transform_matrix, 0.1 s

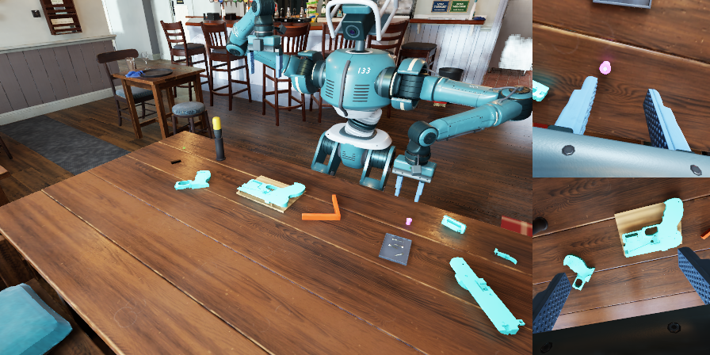R 355 -217 1202, 0 0 -100, 0 100 0, 110. L 355 339 880, 0 0 -100, 0 -100 0, 49. Base. Camera 1281 476 1443, -69 -52 -51, -59 81 -3
right matrix: -1.000 0.000 -0.002 0.355 0.000 1.000 -0.003 -0.217 0.002 -0.003 -1.000 1.202; gripper: 0.110
left matrix: 1.000 -0.003 -0.001 0.355 -0.003 -1.000 -0.001 0.339 -0.001 0.001 -1.000 0.880; gripper: 0.049
base: 0.000 0.000 0.000

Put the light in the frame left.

right matrix: -1.000 0.000 -0.001 0.355 0.000 1.000 -0.003 -0.218 0.001 -0.003 -1.000 1.202
left matrix: 1.000 -0.001 0.000 0.343 -0.001 -1.000 0.000 0.356 0.000 0.000 -1.000 0.858
